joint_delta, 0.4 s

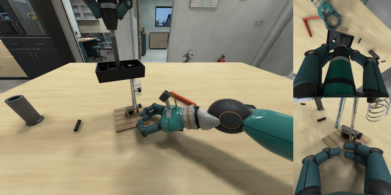R joints 30 36 -45 105 61 -29 62, 426 21 19, 36 82 -44, 92 -40 2, 6, tips 0 -12 130, 12 11 131, -12 12 131. L joints 107 50 -69 101 104 -96 16, 436 74 303, 0 -1 -100, -51 86 -1, 19, tips 0 18 144, 12 -20 145, -12 -17 145. Torso joints 467. Base. Head 0 35. Camera 194 0 273, 82 0 -57, 0 -100 0

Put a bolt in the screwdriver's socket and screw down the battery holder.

R502500492486514504489504t500501500i500500500m500507506 L500499499499499500498485t500476488i500521492m500518493 T499 B500500500
